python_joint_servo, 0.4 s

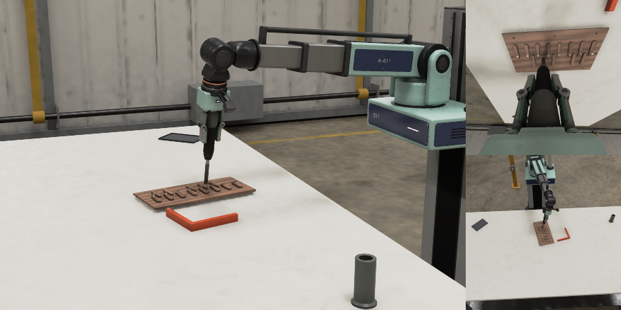R joints -10 95 116 116 -12 -95 88, 736 68 172, 4 -21 -98, 98 18 0, 29. Torso joints 600. Base. Camera 1272 1816 601, -31 -91 -26, -95 33 -1
arm.servo_j([-0.170, 1.664, 0.116, 0.116, -0.215, -1.662, 1.541])
arm.gripper.move(0.029)
torso.move(0.600)
base.move(0.000, 0.000, 0.000)

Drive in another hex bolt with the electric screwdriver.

arm.servo_j([-0.170, 1.659, 0.115, 0.115, -0.216, -1.650, 1.544])
arm.gripper.move(0.000)
